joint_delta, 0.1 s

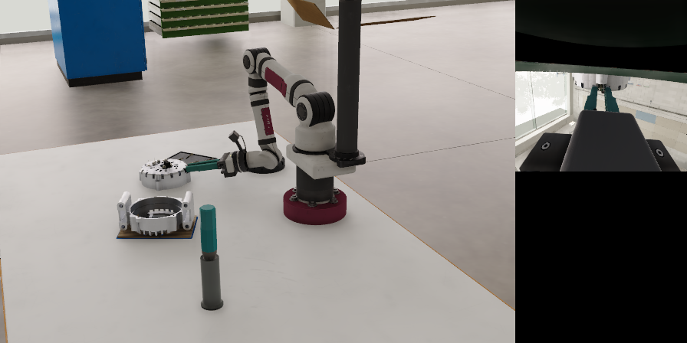R joints 81 70 129 -13 -113 -156, 245 -347 806, 85 -49 -17, 50 86 2, 13. Camera 748 1583 1561, -32 -87 -36, -93 36 -2

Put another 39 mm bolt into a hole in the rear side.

R500488509499503501500
